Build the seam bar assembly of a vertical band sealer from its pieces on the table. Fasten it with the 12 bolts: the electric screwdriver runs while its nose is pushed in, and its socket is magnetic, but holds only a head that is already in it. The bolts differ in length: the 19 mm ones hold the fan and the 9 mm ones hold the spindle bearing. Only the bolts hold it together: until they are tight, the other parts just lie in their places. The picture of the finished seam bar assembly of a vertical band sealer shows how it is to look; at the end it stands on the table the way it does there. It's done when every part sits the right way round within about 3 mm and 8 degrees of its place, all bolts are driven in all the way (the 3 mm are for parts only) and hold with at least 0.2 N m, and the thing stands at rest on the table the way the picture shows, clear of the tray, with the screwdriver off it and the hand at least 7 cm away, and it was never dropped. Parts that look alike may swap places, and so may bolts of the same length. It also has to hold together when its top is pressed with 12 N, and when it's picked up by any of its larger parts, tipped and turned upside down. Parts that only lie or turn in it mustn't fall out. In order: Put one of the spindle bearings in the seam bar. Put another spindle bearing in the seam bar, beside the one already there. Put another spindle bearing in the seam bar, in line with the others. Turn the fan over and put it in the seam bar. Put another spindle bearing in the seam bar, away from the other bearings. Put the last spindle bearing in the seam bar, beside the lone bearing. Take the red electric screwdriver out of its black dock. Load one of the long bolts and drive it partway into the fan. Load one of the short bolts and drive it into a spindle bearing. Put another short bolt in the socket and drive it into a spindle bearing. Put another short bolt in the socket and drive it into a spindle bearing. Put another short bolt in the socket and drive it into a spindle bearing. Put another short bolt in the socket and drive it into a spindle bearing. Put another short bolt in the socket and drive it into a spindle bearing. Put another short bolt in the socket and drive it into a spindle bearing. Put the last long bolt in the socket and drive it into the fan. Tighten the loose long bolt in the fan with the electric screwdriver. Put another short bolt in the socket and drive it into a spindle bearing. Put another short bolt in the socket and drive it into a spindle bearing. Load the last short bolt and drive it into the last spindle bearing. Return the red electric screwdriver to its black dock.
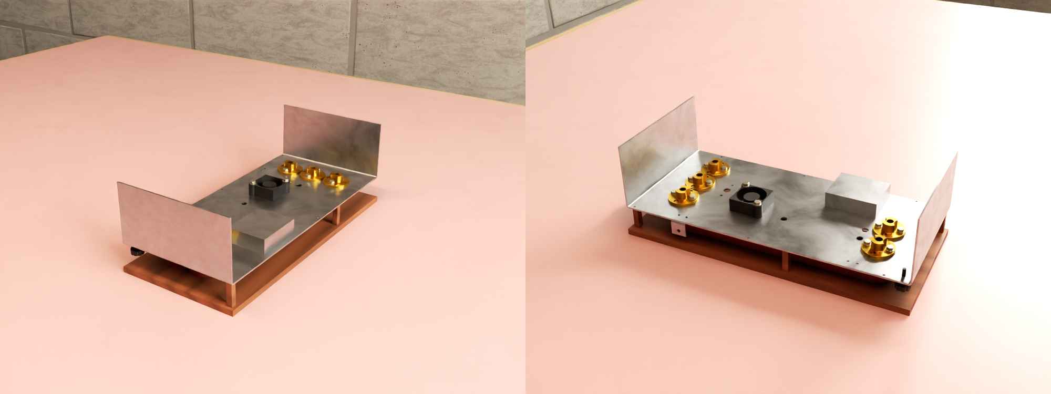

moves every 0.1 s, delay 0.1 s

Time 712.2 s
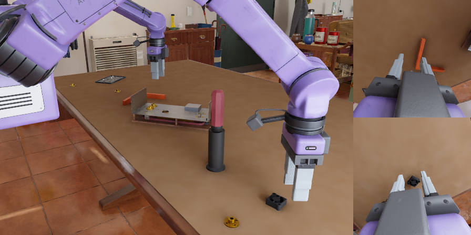C521 R558594382500600500496500400046e493485381 L476581583499600499472499404046e410492545

L460502551500460500500
L457502547500460500500
L454501543501459500500
L451502538501459500500
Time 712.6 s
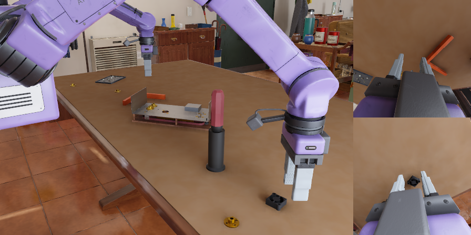C521 R558594382500600500496500400046e493485381 L463582599500600499518499402046e404493550

L448503532500460500500
L447508525500460500500
L448515517500460500500
L452522510500462500500
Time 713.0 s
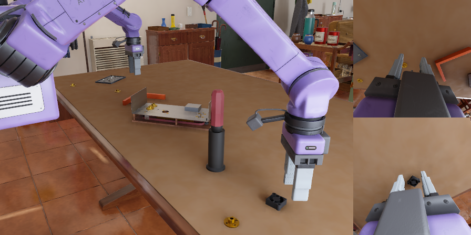C521 R558594382500600500496500400046e493485381 L446584608500600499560499420046e397490552

L459526506500466500500
L468526503500472500500
L477522501500479501500
L486515500500487501500
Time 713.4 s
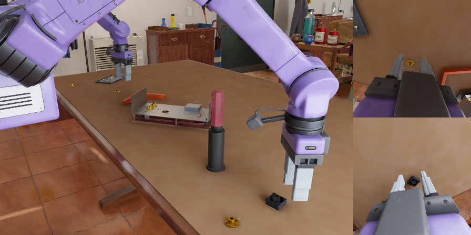C521 R558594382500600500496500400046e493485381 L434592609501600499584499445046e394490553

hold
hold
L499501499
hold
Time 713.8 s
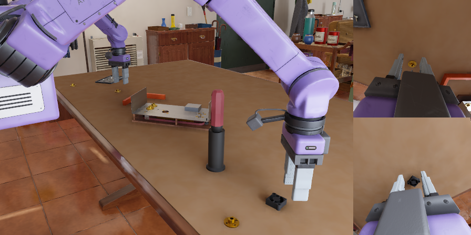C521 R558594382500600500496500400046e493485381 L433594609500600499587499450046e395490553

L500500500
hold
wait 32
L499500499500503500500
L499500499500508500500
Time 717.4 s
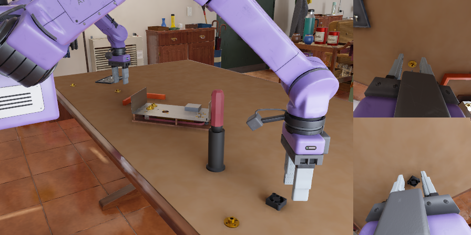C521 R558594382500600500496500400046e493485381 L433594609500600499586499450046e395490553

L498500498500516500500
L498501497500524500500
L497501495500532500500
L497502493500538500500
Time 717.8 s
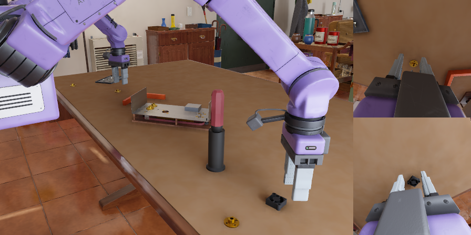C521 R558594382500600500496500400046e493485381 L432594609500600499575499434046e392490554

L497502492500542500500
L497502492500543500500
L497502492500543500500e480501507
L497502492500543500478
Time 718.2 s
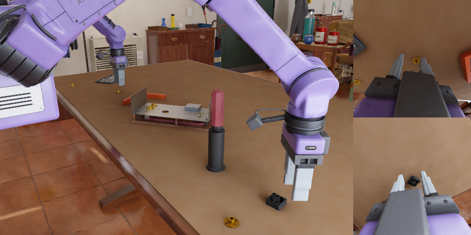C521 R558594382500600500496500400046e493485381 L431595606500600499538499407046e387489556

L498502492500543500500
L497502493500543500500
L498503492500543500500
L498503492500542500500
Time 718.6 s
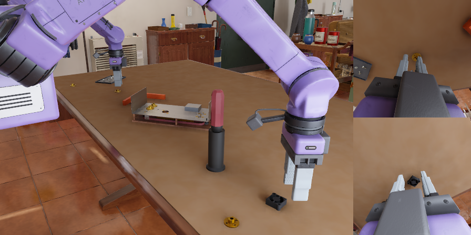C521 R558594382500600500496500400046e493485381 L430596604500600500490499401024e381490558

L498504492500539500500
L498505494500534500500
L498507495500527500500
L499508497500519500500
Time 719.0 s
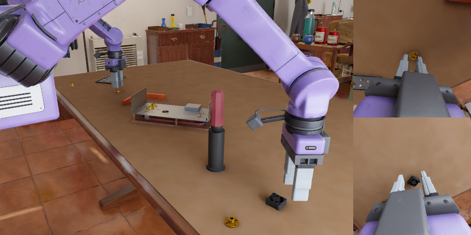C521 R558594382500600500496500400046e493485381 L429597602500600500449500414024e377492559

L499508498500511500500
L499506499
hold
L500501500
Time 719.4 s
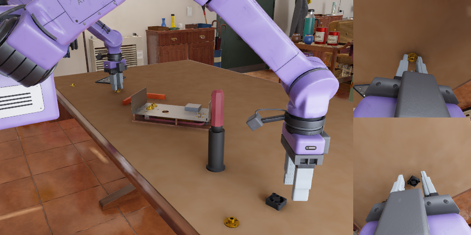C521 R558594382500600500496500400046e493485381 L429599602499600500438500422024e376493560

hold
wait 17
L500501500
L500503500
L501504500
